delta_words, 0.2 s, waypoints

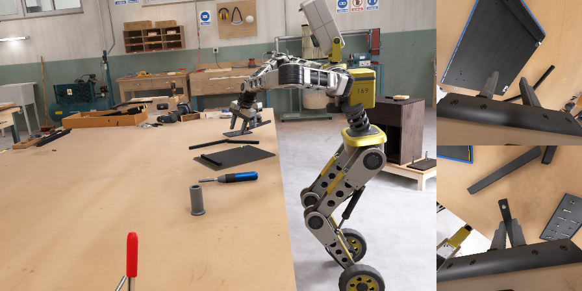R 149 446 2018, 3 100 -2, -79 3 61, 14. L 53 389 1703, -31 91 26, -71 -40 57, 45. Base. Camera 521, -2 26 97, 100 8 0

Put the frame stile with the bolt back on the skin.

R left 24 up 29 near 34 tipnear 15 cw 13 tipright 14 close 14 L left 19 up 13 away 44 tipaway 20 cw 23 tipleft 16 close 1 B500500500
